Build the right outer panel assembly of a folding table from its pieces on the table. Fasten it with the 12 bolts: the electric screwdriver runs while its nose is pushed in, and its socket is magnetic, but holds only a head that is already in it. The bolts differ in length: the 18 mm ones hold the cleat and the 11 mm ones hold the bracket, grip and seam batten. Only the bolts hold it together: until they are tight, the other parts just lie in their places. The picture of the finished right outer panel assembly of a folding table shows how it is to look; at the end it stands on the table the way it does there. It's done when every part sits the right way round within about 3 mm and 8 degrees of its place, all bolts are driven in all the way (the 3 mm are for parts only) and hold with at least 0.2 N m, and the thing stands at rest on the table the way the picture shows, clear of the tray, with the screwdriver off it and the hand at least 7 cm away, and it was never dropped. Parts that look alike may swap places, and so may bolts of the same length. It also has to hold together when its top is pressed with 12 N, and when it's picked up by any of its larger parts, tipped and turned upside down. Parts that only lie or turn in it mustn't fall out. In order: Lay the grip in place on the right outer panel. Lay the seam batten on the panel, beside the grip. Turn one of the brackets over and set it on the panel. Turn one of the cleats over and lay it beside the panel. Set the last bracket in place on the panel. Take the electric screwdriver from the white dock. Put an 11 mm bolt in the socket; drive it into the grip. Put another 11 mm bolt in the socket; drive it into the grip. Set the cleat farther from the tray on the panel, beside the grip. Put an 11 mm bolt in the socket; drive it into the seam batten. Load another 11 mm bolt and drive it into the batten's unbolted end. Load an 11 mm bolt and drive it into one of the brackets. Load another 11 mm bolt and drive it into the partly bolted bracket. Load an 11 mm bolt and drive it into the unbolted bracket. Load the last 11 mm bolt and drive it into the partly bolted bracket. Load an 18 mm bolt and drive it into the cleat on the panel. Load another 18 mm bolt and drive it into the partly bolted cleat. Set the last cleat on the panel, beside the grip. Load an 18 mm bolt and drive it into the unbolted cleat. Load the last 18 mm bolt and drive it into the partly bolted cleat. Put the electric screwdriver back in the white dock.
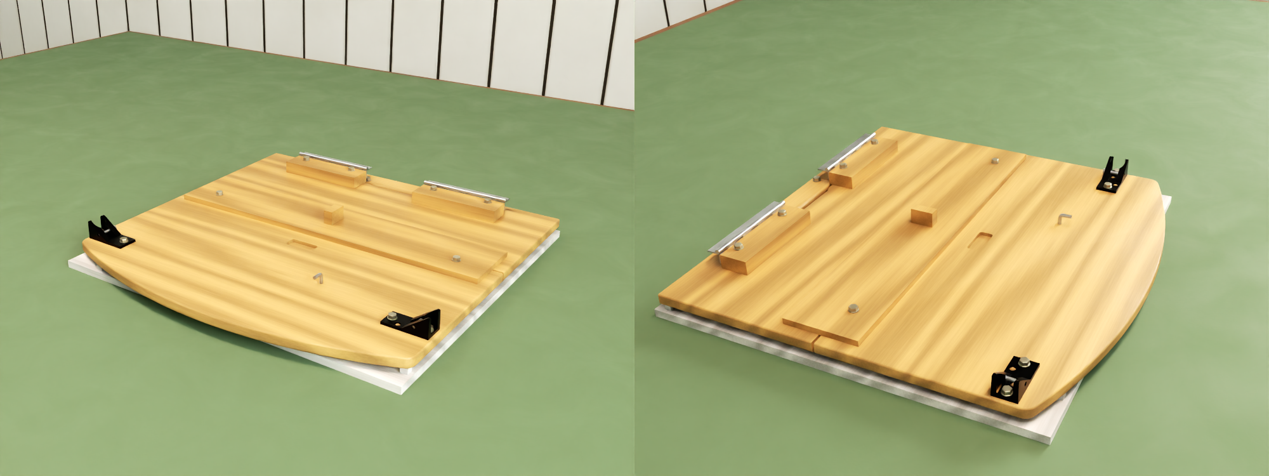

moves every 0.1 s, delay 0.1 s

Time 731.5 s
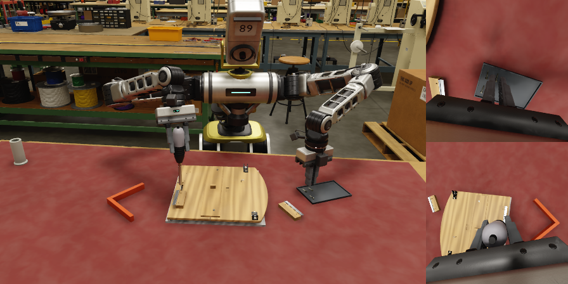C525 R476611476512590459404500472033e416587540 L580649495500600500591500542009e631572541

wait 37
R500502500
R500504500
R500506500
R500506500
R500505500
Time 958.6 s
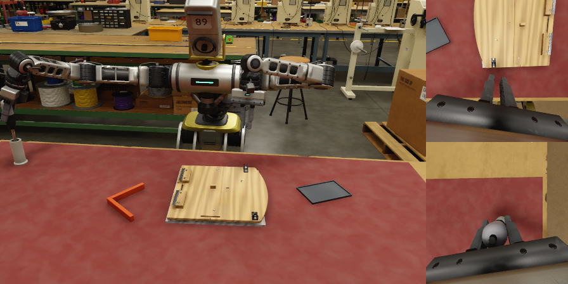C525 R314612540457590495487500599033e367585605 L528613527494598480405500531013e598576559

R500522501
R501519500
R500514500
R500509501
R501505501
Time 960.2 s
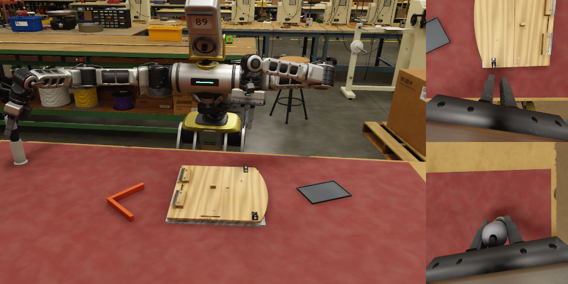C525 R314625540457590494487500599033e366590609 L528613527494598480405500531013e598576559

hold
hold
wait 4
R500499500
R502496500
R506488501
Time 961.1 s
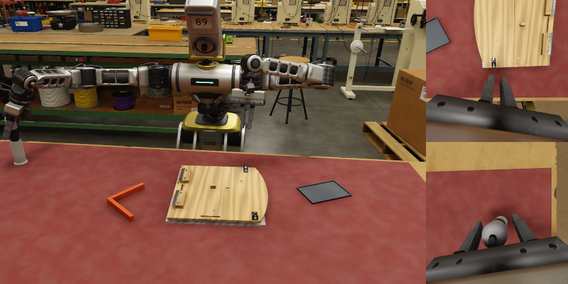C525 R314625540458590494487500599062e366590609 L528613527494598480405500531013e598576559

R511476501
R514469501
R515466501
R515466502e502487498
R516467502
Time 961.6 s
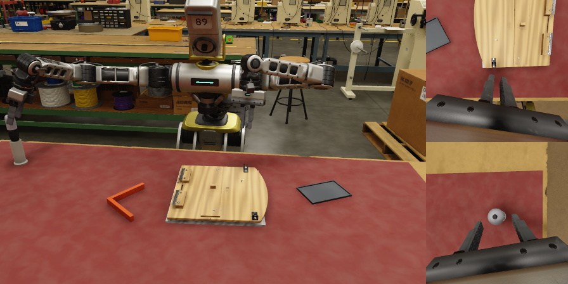C525 R320610541457590494487501599062e366587609 L528613527494598480405500531013e598576559

R514472501
R509483500
R503493500
hold
hold
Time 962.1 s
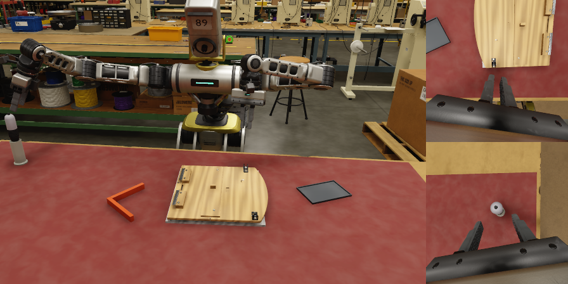C525 R325600542457590494487500599062e367582607 L528613527494598480405500531013e598577559

R500500500
hold
hold
hold
hold
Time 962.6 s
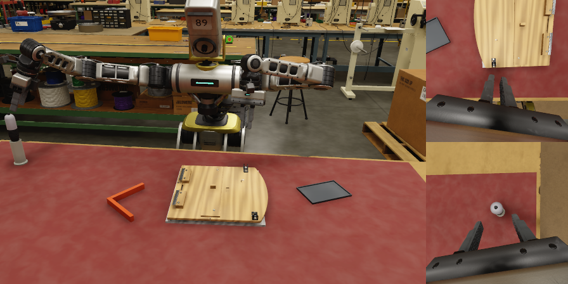C525 R325600542457590494487500599062e367582607 L528613527494598480405500531013e598577559

hold
hold
hold
hold
hold
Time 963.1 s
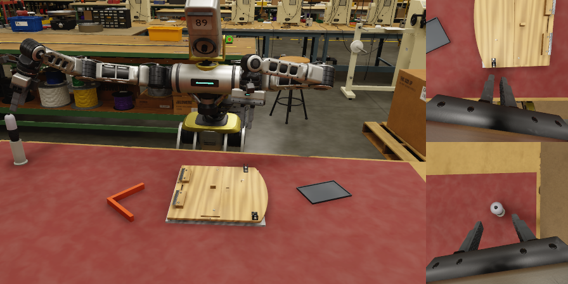C525 R325600542457590494487500599062e367582607 L528613527494598480405500531013e598577559

done
